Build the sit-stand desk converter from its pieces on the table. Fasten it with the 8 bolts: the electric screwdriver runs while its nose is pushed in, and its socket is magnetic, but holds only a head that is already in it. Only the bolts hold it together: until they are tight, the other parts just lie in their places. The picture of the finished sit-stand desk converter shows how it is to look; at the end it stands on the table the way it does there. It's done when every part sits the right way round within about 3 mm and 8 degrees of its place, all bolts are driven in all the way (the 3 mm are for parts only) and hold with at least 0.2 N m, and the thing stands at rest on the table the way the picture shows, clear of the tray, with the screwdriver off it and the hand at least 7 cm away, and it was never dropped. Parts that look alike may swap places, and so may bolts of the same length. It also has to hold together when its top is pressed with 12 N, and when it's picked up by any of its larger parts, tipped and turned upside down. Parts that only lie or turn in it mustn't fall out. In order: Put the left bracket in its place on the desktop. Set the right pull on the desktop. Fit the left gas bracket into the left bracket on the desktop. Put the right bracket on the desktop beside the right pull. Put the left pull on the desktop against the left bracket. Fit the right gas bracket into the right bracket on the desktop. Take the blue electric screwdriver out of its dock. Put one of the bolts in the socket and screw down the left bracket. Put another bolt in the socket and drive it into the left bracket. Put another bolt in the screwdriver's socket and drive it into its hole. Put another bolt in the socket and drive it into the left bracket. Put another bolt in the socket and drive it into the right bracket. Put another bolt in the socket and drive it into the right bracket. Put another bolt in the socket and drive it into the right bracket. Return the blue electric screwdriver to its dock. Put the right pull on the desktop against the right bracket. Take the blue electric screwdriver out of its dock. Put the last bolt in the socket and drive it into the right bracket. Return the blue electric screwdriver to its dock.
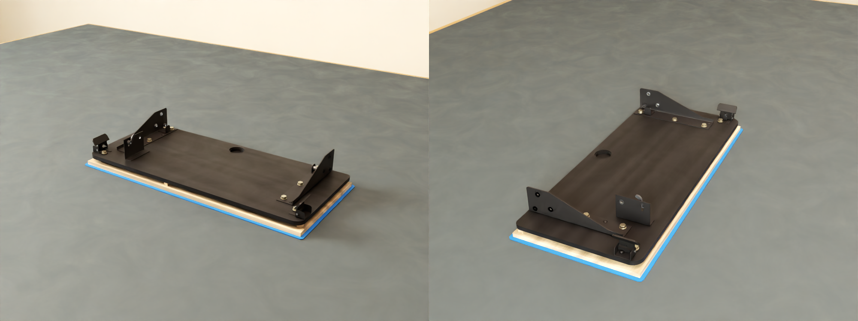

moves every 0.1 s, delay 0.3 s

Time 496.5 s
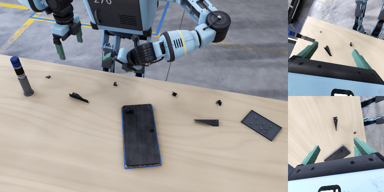C546 R429661474500600501541499591110e366612518 L469691488438564546576564512110e573646493

hold
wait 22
R500500500500500500460
R500503500500500500460
R500507499500500500460
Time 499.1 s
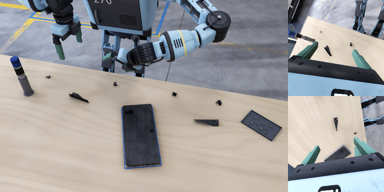C546 R429661474500600501541499591110e367612518 L469691488438564546576564512110e573646493

R500514499500500500460
R500521500500500500467
R500529500
R500536500
